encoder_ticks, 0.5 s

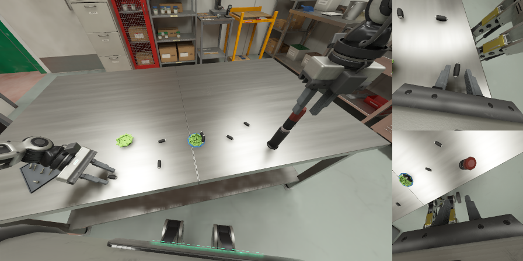R joints 106 59 -92 110 -78 99 -129, 405 -259 269, 0 0 -100, 0 -100 0, 34. L joints 26 89 -69 98 139 -57 62, 269 347 21, -5 -71 -70, -100 6 0, 35. Torso joints 389. Base. Head 5 50. Camera 117 7 497, 64 6 -77, 9 -100 0
3258,2724,1007,3298,1161,3175,583,34,2346,3060,1261,3163,3624,1404,2751,35,389,0,0,2048,2105,2618

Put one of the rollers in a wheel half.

3257,2722,1006,3295,1161,3176,583,34,2340,3040,1257,3142,3621,1409,2741,35,389,0,0,2048,2105,2617
